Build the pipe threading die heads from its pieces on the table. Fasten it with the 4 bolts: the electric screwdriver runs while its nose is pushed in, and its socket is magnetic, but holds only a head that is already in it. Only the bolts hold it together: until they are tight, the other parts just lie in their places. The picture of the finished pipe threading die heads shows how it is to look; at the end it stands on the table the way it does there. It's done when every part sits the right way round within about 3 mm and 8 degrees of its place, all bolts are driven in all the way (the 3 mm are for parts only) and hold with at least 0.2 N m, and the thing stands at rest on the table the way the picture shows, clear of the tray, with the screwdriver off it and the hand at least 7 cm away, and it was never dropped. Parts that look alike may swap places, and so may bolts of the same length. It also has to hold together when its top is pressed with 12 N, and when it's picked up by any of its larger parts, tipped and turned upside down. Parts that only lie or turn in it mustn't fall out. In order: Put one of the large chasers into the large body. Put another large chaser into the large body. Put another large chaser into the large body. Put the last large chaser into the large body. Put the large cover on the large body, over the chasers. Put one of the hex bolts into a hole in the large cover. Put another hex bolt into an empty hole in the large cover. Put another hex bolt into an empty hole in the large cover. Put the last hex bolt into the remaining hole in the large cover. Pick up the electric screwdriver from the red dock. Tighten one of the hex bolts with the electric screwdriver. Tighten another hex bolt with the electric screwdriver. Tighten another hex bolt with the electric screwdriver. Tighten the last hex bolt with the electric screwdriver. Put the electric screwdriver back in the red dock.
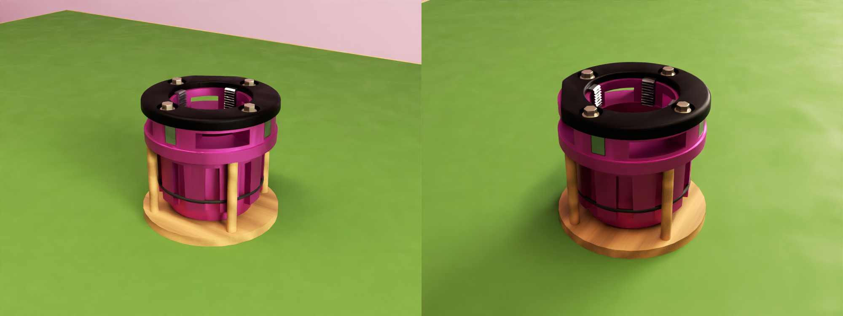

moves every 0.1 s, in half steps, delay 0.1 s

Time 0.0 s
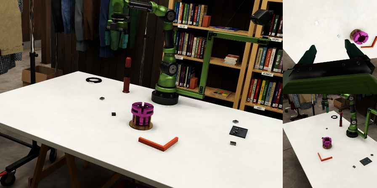C519 R473574650500600500589500455094e540529688

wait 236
R500504502500502500460
R498512504500508500460
R495522507498518500460
R494536513498528502500
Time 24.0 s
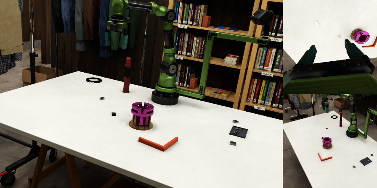C519 R472576651500600499586500449087e540529688

R491552521498538504460
R487570525496548503468
R484584528496558503500
R484594530498562504500
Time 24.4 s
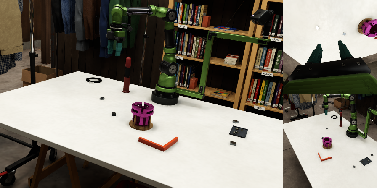C519 R469591656497600497563500423054e542529690

R482600532497564506500
R480604532497564506500
R480606532497562506500
R482604530499560506500
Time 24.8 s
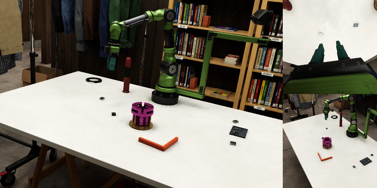C519 R466611662493600498526500403041e540529689

R482600528499558506500
R484598528501556506500
R485592526501550506500
R487584525501542504500
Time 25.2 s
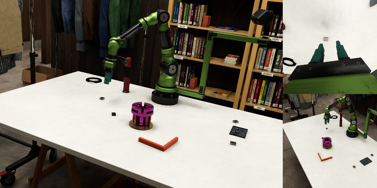C519 R462633669489599502483500401041e532531685

R489572521500534504500
R492556515500526504500
R495540509502516502500
R497526506
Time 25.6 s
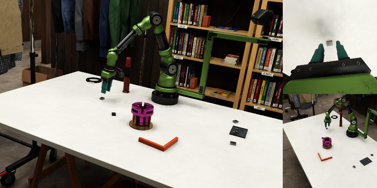C519 R460648673488599505461500408041e522535680

R500514502500502500500
hold
hold
hold
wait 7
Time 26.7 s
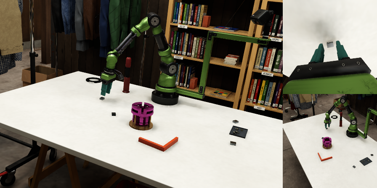C519 R460650673488599506459500409041e520537679

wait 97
R500502500
R500508502500502500500
R500516502500504500500
R498528502500506500500
R498534500
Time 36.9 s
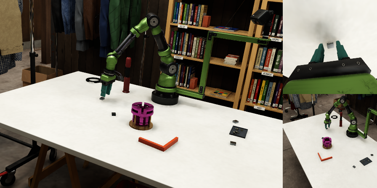C519 R460653673488599506457500410041e519537678

R500530500500502502500
R500524502
R500516500
R500508500
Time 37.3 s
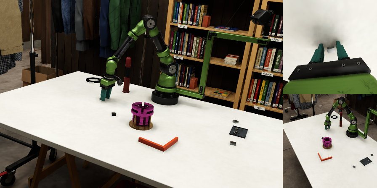C519 R460659674487599506455500410041e514540676

hold
R500502500500500500460
hold
hold
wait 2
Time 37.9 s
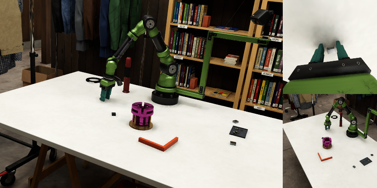C519 R460659673487599506455500411031e514541676

hold
hold
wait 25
R502500500
R502496500
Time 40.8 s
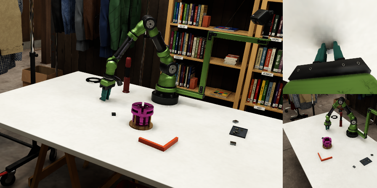C519 R460659674487599506455500410025e514541676

R502490500
R500482500
R502474496498502498500
R505468491497504496500
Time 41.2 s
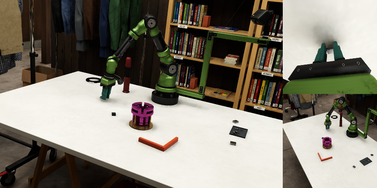C519 R460656673488599506455500411025e516539677

R512460481495508491500
R520452472494512485500
R527446459489518478500
R535442446483524476500
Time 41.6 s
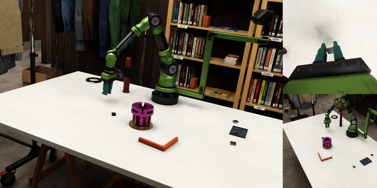C519 R463647669496600502449500414025e520537678

R545440433479528471500
R552440420476532469500
R555444412470534468500
R554446410466536468500
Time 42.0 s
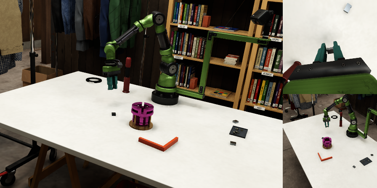C519 R474634653516597484431499428025e525534680

R552450410464536469500
R550454409461538471500
R550462405459538475500
R548470405458538479500
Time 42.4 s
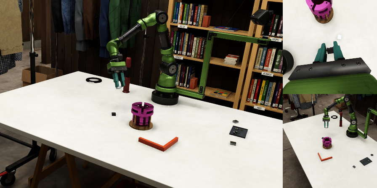C519 R485624633528583452414500450025e529532683

R548480409458536481500
R545486415458534485500
R537492426461532489500
R530498433465530492500
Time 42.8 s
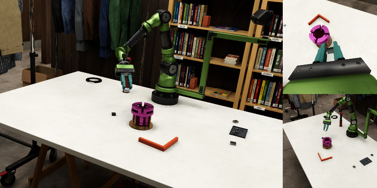C519 R495619614521560423404500474025e533531684

R530504439468526494500
R529510445470526496500
R524514455474522499500
R517514464478518499500
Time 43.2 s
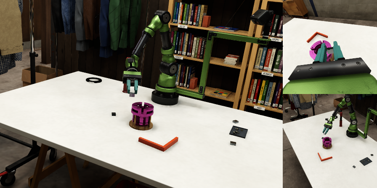C519 R501620601506539408400500493025e532532680

R514516471484514500500
R511518479490510501500
R506518487494506499500e476514483
R503514492496504500500
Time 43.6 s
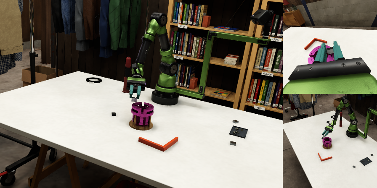C519 R504623595498529404400500502025e527535674

R500510498
R502508500
hold
hold
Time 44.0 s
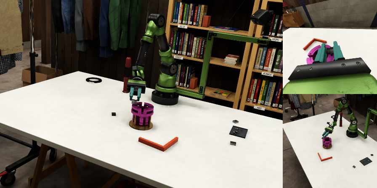C519 R504625595496528404400500504025e524537672

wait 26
R500504498
R498506498
R500504498
R500504500
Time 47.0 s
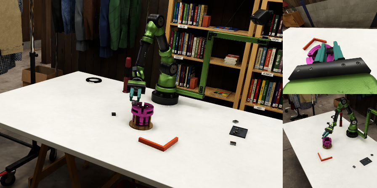C519 R504626594497528404400500504025e523537671

R500504500
R500504500
R500502498
R500502496
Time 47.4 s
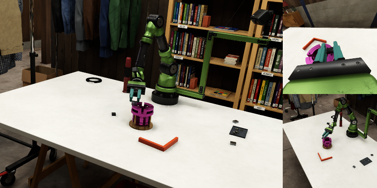C519 R504627594496528404400500504025e523538670

R500502496498500500500
R500504500494500499500
R500504502492500501500
R500504502490500501500
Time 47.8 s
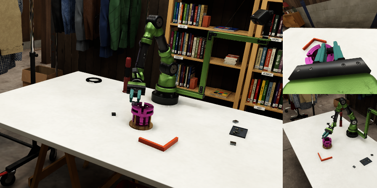C519 R504628594497525403400500504025e520540669

R500506502488500501500
R501506504488500501500
R501508504488500501500
R500508502492500501500
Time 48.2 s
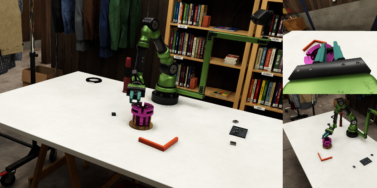C519 R504629595497518402400500504025e516543667

R498508502
R498508500
R500508500
R502504500
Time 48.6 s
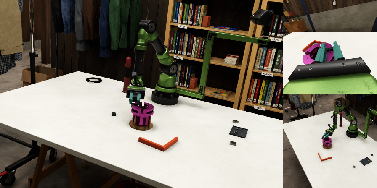C519 R504630595496514401400500504025e512546665

R502504500
hold
R502502500
hold
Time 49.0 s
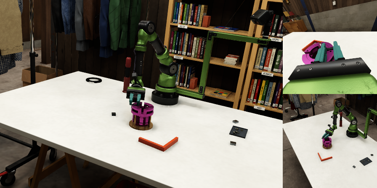C519 R504631595496514401400500504025e511546664

hold
hold
hold
R500502500500500500515
R500502500500500500506
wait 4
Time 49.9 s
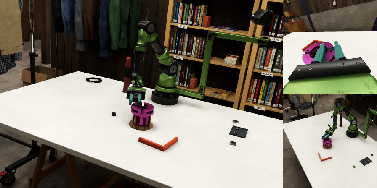C519 R504631595496514401400500504031e511547664

R502498500
R504498500
R506498499
R506500499
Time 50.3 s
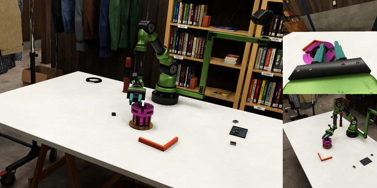C519 R505631595496514401400500504031e512546664

hold
hold
R500500502
R496498501
R494494501
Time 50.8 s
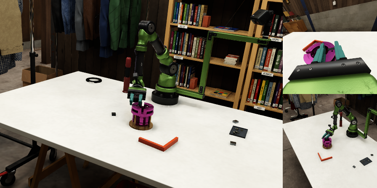C519 R505631595496514401400500504031e512546664

R494486499
R498484500
R500490500
hold
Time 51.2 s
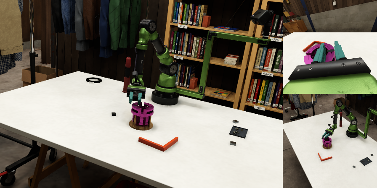C519 R504629595496514401400500504031e514544666

hold
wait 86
R500496500
R500492500
R500488500502498500500
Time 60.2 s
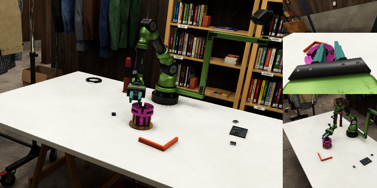C519 R504628595496514401400500504031e514544666

R500486502504494499510
R501482504506486499500
R503480506510478501500
R505482511514470502500
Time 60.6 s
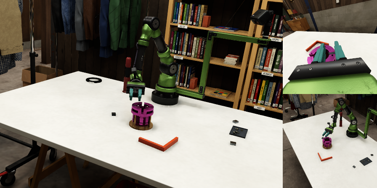C519 R505624595504518402400500496036e517541669

R506484515520464502500
R506488517524456505500
R505492521525450509500
R505496525527446511500
